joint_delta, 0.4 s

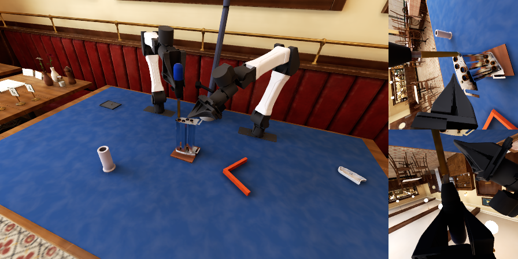R joints 44 -24 114 10 90 0, 343 -31 319, 72 68 -18, -69 73 0, 34. L joints 38 -15 122 20 88 88, 341 15 203, 61 -52 -59, -44 39 -81, 0. Camera 900 226 560, -77 -26 -58, -35 94 4

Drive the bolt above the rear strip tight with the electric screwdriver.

R500500500499500500490
